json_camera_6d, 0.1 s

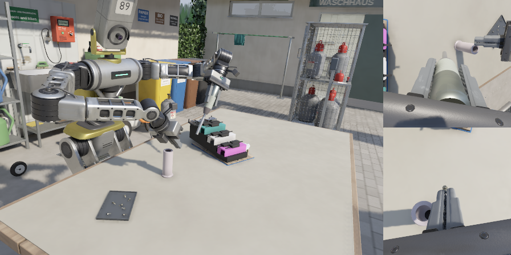R -52 66 999, 42 59 69, 85 1 -53, 2. L 81 -108 1096, -28 95 -16, -75 -31 -58, 34. Base. Camera 526, 7 -94 -32
{"right": {"position": [-0.052, 0.066, 0.999], "rotation": [0.316, -0.806, 0.500, 0.851, 0.007, -0.526], "gripper": 0.002}, "left": {"position": [0.081, -0.108, 1.096], "rotation": [0.597, 0.043, -0.801, -0.753, -0.315, -0.578], "gripper": 0.034}, "base": [0.000, 0.000, 0.000]}

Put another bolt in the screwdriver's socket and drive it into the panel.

{"right": {"position": [-0.025, 0.063, 1.039], "rotation": [0.397, -0.860, 0.319, 0.777, 0.131, -0.616], "gripper": 0.000}, "left": {"position": [0.082, -0.109, 1.096], "rotation": [0.596, 0.043, -0.802, -0.753, -0.315, -0.577], "gripper": 0.024}, "base": [0.000, 0.000, 0.000]}
